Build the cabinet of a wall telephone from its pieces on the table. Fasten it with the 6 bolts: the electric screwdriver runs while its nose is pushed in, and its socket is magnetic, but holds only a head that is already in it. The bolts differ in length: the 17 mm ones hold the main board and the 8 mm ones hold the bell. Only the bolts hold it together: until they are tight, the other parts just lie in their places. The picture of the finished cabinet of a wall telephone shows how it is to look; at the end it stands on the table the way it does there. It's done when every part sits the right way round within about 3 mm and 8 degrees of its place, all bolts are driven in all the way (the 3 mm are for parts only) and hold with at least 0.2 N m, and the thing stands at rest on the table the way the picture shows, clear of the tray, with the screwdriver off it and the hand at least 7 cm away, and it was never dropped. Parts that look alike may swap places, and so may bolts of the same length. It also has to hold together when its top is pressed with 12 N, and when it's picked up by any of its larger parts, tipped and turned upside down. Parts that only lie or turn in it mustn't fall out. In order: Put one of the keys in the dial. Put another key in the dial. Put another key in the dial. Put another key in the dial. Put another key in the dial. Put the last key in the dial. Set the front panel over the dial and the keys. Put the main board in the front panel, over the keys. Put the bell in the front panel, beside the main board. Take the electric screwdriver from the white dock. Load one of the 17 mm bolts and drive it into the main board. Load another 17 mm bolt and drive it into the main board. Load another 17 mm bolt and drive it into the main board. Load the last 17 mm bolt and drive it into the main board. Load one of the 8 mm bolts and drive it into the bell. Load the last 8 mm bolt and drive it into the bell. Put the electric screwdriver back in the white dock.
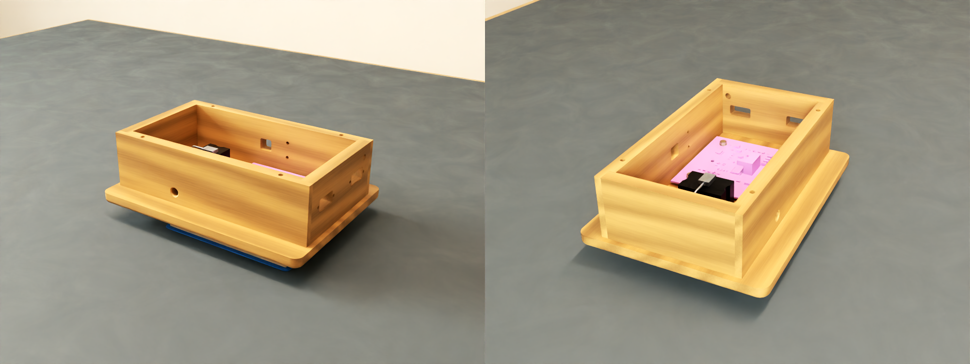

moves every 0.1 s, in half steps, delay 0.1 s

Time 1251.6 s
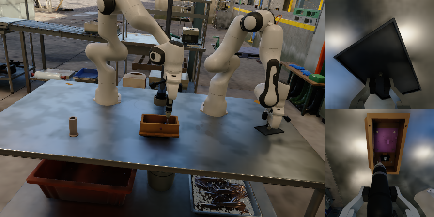C524 R520623559500600500495500600034e440516628 L675671602496600502487502401014e629522615

hold
hold
hold
hold
hold
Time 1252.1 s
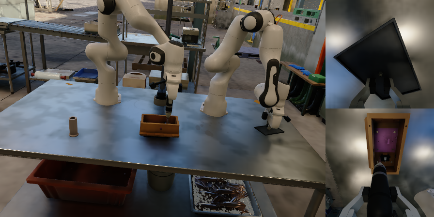C524 R520623559500600500495500600034e440517628 L675671602496600502487502401014e629522615

hold
R497508501
hold
R500508500
R500508500
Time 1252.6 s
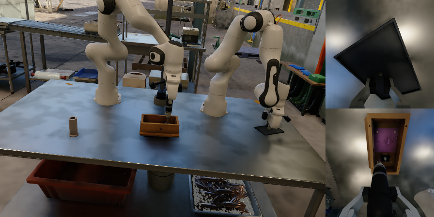C524 R520623560500600500495500600034e440516628 L675671602496600502487502401014e629522615

hold
hold
hold
hold
hold
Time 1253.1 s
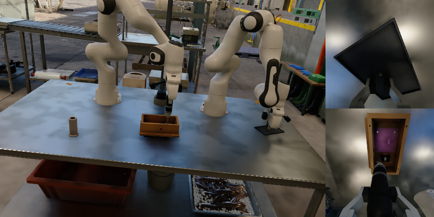C524 R520624559500600500495500600034e440517628 L675671602496600502487502401014e629522615

hold
hold
hold
hold
hold
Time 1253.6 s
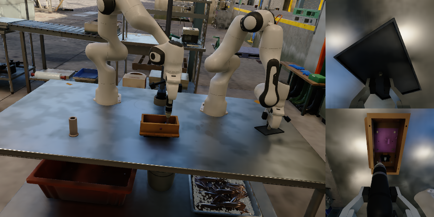C524 R520624559500600500495500600034e440517628 L675671602496600502487502401014e629522615

hold
hold
hold
hold
hold
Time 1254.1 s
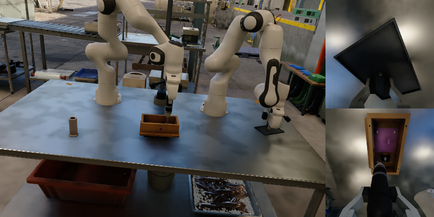C524 R520624559500600500495500600034e440517628 L675671602496600502487502401014e629522615

hold
R500504500
R500500500
R499498502
R499500502
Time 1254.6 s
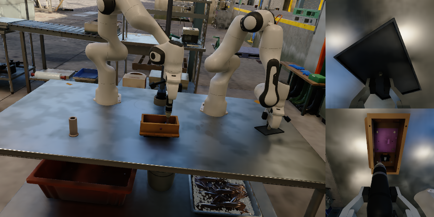C524 R520623559500600500495500600034e440516628 L675671602496600502487502401014e629522615

R500500500
hold
hold
R500500500
hold
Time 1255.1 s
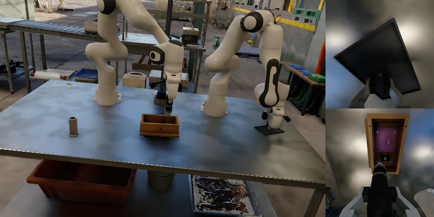C524 R520623560500600500495500600034e440516628 L675671602496600502487502401014e629522615

hold
hold
hold
hold
hold
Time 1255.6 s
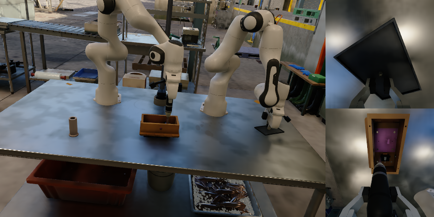C524 R520623560500600500495500600034e440516628 L675671602496600502487502401014e629522615

hold
hold
hold
hold
hold
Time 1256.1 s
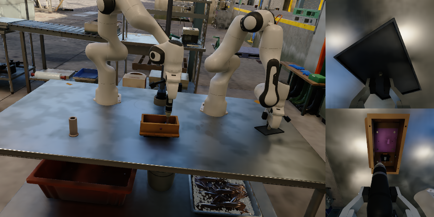C524 R520623560500600500495500600034e440516628 L675671602496600502487502401014e629522615

hold
hold
hold
hold
hold
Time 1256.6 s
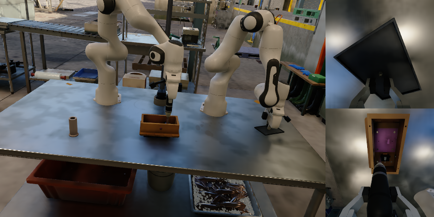C524 R520623560500600500495500600034e440516628 L675671602496600502487502401014e629522615

hold
hold
hold
hold
hold
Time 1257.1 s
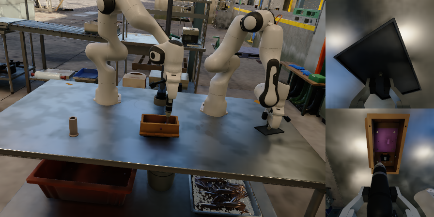C524 R520623560500600500495500600034e440516628 L675671602496600502487502401014e629522615

hold
hold
hold
hold
hold
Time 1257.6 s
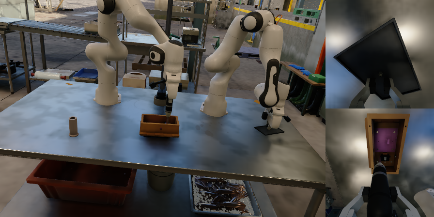C524 R520623560500600500495500600034e440516628 L675671602496600502487502401014e629522615

hold
hold
hold
hold
hold
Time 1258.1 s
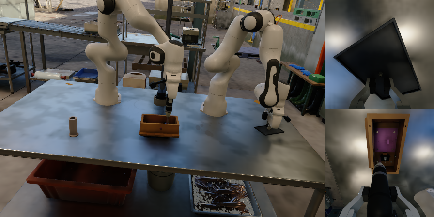C524 R520623560500600500495500600034e440516628 L675671602496600502487502401014e629522615

hold
hold
hold
R500502500
R500504500
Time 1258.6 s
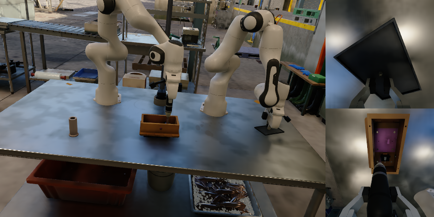C524 R520623560500600500495500600034e440516628 L675671602496600502487502401014e629522615

hold
R500504500
hold
hold
hold
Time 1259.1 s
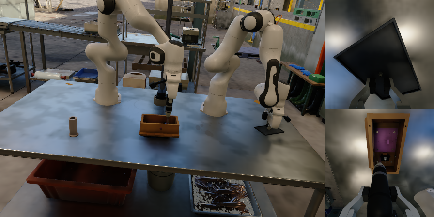C524 R520623560500600500495500600034e440516628 L675671602496600502487502401014e629522615

R500506500
hold
hold
hold
hold
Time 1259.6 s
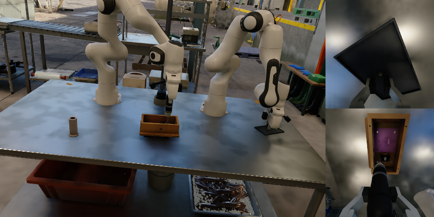C524 R520623560500600500494500600034e440516628 L675671602496600502487502401014e629522615

R500506500
hold
R500506500
R500506500
R500508500
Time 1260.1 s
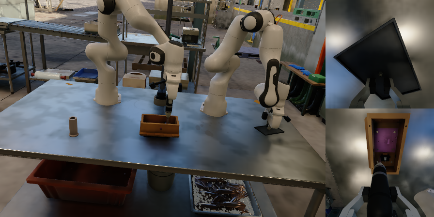C524 R520623560500600500495500600034e440516628 L675671602496600502487502401014e629522615

hold
hold
hold
hold
R500508500
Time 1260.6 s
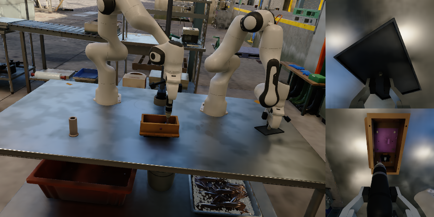C524 R520623559500600500495500600034e440517628 L675671602496600502487502401014e629522615

hold
R500506500
R500502500
R500500500
R500498500
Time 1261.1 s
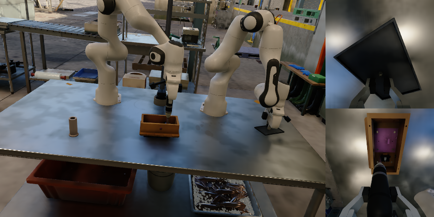C524 R520623559500600500495500600034e440516628 L675671602496600502487502401014e629522615

R500498500
R498498499
hold
hold
hold
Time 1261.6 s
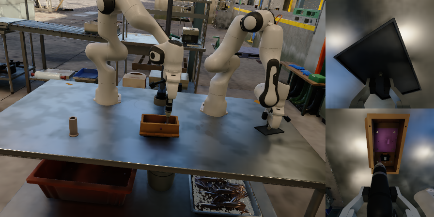C524 R520623559501600500495500600034e440516628 L675671602496600502487502401014e629522615

hold
hold
hold
hold
hold
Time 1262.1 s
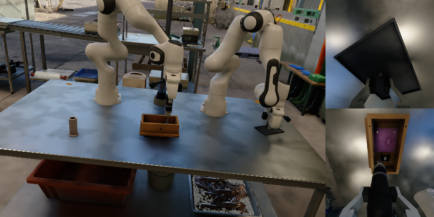C524 R520623559501600500495500600034e440516628 L675671602496600502487502401014e629522615

hold
R500498500
R500496500
R500494500
hold
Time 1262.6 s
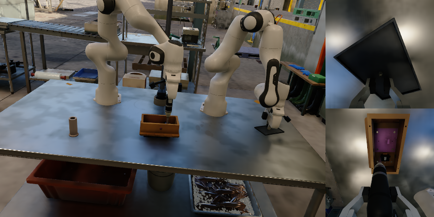C524 R520623559501600500495500600034e440516628 L675671602496600502487502401014e629522615

hold
hold
hold
hold
hold
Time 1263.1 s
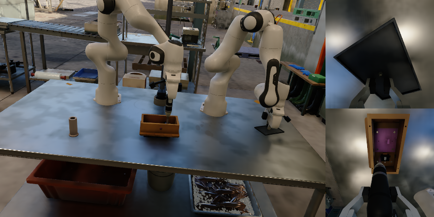C524 R520622559501600500495500600034e440516628 L675671602496600502487502401014e629522615

hold
hold
hold
hold
hold
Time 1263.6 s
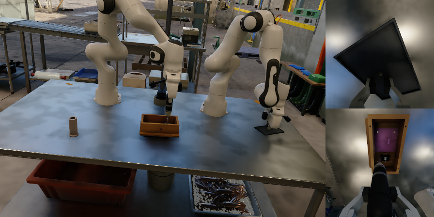C524 R520622559501600500495501600034e440516629 L675671602496600502487502401014e629522615

R500498500
R500496500
hold
hold
hold
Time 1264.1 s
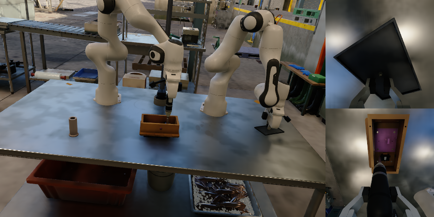C524 R520622559501600500495500600034e439516629 L675671602496600502487502401014e629522615

hold
hold
hold
hold
hold
hold
hold
hold
hold
R500496500
hold
R500496500
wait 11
R500496500
hold
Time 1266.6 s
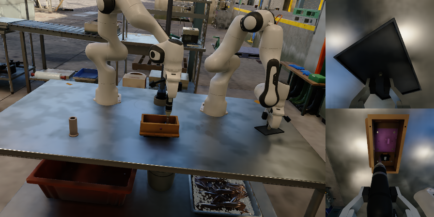C524 R520622559501600500495500600034e439516629 L675671602496600502487502401014e629522615

R500494500
R500496500
hold
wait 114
L501502498
L502506497
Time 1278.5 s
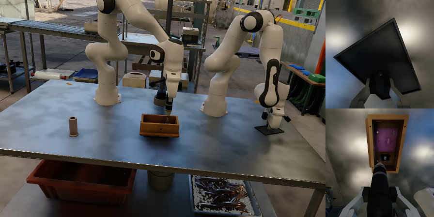C524 R520621559501600500495500600034e439516629 L675671602496600502487502401014e629522615

L502508497
L501506498
L501502498
L501502498
hold
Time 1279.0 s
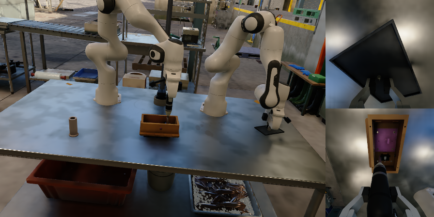C524 R520621559501600500495500600034e439516629 L675672601496600502487502401014e631523613

L502502501
L502504501
hold
L500500500
hold
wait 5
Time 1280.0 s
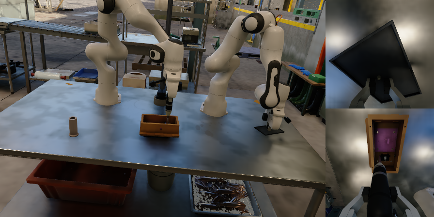C524 R520621559501600500495500600034e439516629 L675672601496600502487502401014e631523613

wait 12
L499498502
hold
L499502502
hold
hold
L500502500
hold
hold
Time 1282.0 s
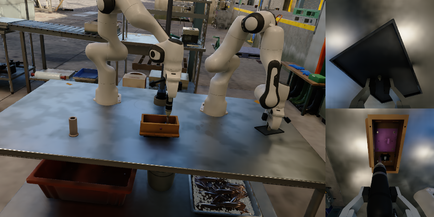C524 R520621559501600500495500600034e439516629 L675672601496600502487501401014e631523614

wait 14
L500502500500500500495
hold
hold
L500502500500500500504
hold
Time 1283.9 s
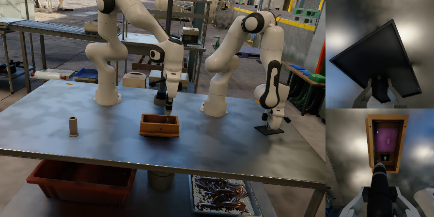C524 R520621559501600500495500600034e439516629 L675672601496600502487501401007e631523614

hold
L499502502502500501493
hold
L500502500500500500500
L500502500
